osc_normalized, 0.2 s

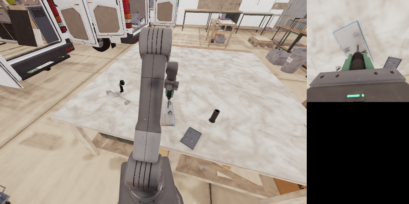R 574 -222 171, 0 -1 -100, -48 -88 1, 32. Base. Camera -85 -12 736, 72 -10 -68, -13 -99 0

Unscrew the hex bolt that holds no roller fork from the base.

[-0.011, 0.007, 0.019, 0.000, 0.000, 0.000, 1.00, 0.000, 0.000, 0.000]
